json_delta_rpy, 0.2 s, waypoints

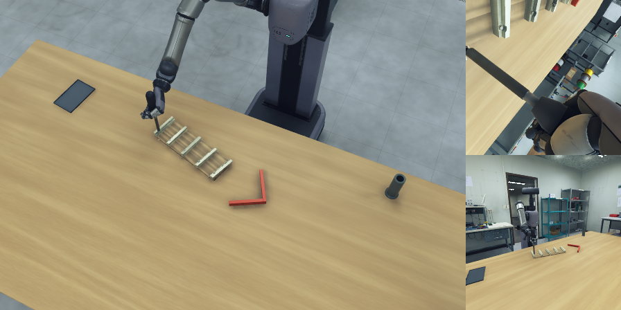R 673 -305 146, 76 -53 -38, 54 84 -8, 0, tips 12 40 100, 19 37 103, 4 31 98, -9 34 66. Base. Camera 1461 460 1552, -47 -24 -85, -44 90 -1

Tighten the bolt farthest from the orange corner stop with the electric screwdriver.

{"arm": {"position": {"x": 0.1, "y": -0.1, "z": -0.1}, "rotation": {"roll": 0.1, "pitch": 0.1, "yaw": 0.0}, "thumb": {"thumb_x": 1.1, "thumb_y": 16.7, "thumb_z": -7.9}, "index": {"index_x": -6.8, "index_y": -16.7, "index_z": -9.9}, "middle": {"middle_x": -0.8, "middle_y": -2.9, "middle_z": -1.8}, "ring": {"ring_x": 0.3, "ring_y": 0.3, "ring_z": -10.3}}, "base": {"forward": 0.2, "left": 0.0, "turn_left": 0.0}}
